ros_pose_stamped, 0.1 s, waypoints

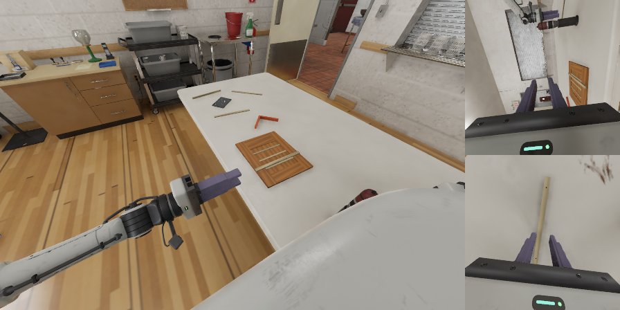R 19 -717 50, 0 1 -100, 74 67 1, 36. L 369 -169 218, 0 -100 -1, -1 1 -100, 30. Base. Head -28 46. Camera 141 -38 584, 61 -33 -72, -47 -88 0
right_pose: {position: {x: 0.0192, y: -0.7174, z: 0.0502}, orientation: {x: 0.407, y: 0.913, z: 0.005, w: 0.000}}
right_gripper: {position: 0.0364}
left_pose: {position: {x: 0.3687, y: -0.1695, z: 0.2180}, orientation: {x: 0.002, y: -0.709, z: 0.705, w: 0.003}}
left_gripper: {position: 0.0301}
base: {forward: 0.0000, left: 0.0000, turn_left: 0.000}
head: {pan: -0.488, tilt: 0.803}

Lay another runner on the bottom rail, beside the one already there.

right_pose: {position: {x: 0.0126, y: -0.7218, z: 0.0315}, orientation: {x: 0.401, y: 0.916, z: 0.001, w: -0.001}}
left_pose: {position: {x: 0.3686, y: -0.1699, z: 0.2161}, orientation: {x: 0.006, y: -0.709, z: 0.705, w: 0.008}}
base: {forward: 0.0003, left: 0.0000, turn_left: 0.000}
head: {pan: -0.484, tilt: 0.803}
